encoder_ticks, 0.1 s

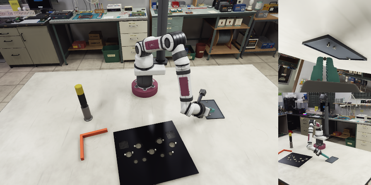R joints -25 58 99 46 76 -6, 253 338 45, -48 70 -54, -76 -63 -14, 6. Camera 883 -28 675, -78 -1 -62, 2 100 -3
1767,2713,3172,2574,2908,1982,6

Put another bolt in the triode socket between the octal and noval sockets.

1819,2665,3197,2513,2892,1812,0
